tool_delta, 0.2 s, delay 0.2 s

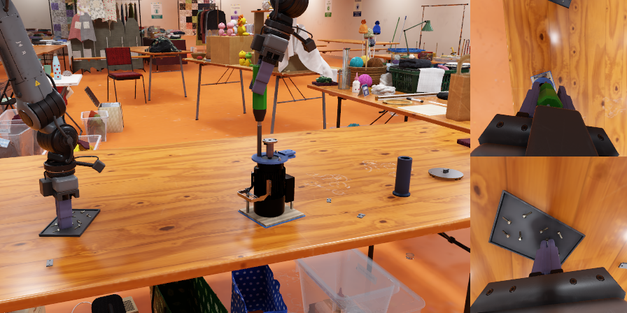R -410 461 997, -3 100 -2, 60 0 -80, 2. L 51 152 1074, -34 94 -3, -9 0 100, 37. Base. Camera 1236, 0 29 96, 100 1 0

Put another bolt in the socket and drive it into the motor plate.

R500500501500500500498 L499501503500500500490 B500500500
